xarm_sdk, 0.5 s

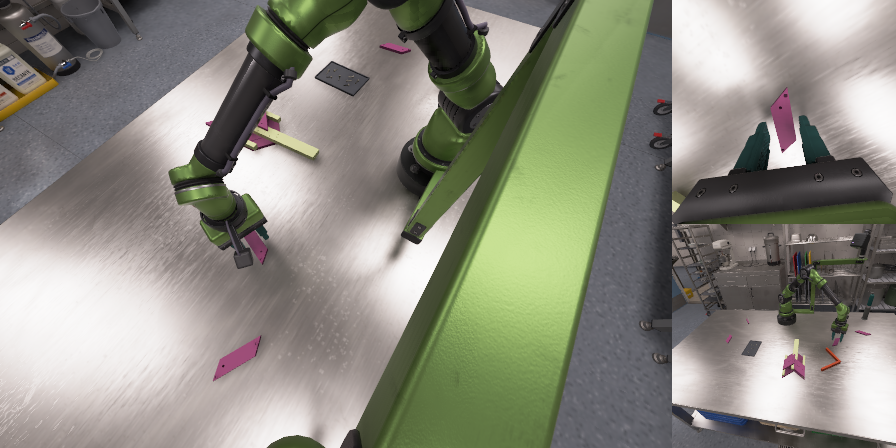R 258 394 791, 0 0 -100, 36 93 0, 42. Camera 11 450 1282, 21 -34 -92, -85 -52 0
arm.set_servo_cartesian([257.5, 393.6, 791.4, -179.9, 0.1, 159.2])
arm.set_gripper_position(378)

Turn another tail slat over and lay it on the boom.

arm.set_servo_cartesian([257.7, 393.8, 777.3, -179.9, 0.1, 159.2])
